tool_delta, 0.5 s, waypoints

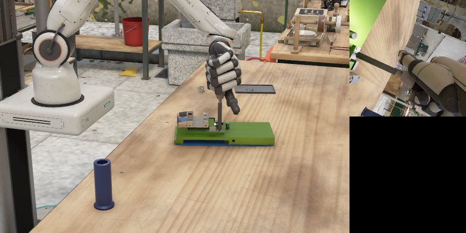R 71 486 1530, -67 30 -68, 71 1 -70, 0, tips 93 135 113, 31 49 91, 8 49 78, -17 49 72, -40 53 82. Base. Camera 1415, 0 34 94, 100 0 0

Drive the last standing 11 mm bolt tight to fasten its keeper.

R502500501500500500500t498501500i501501496m500503500r500502498l500501499 B500500500
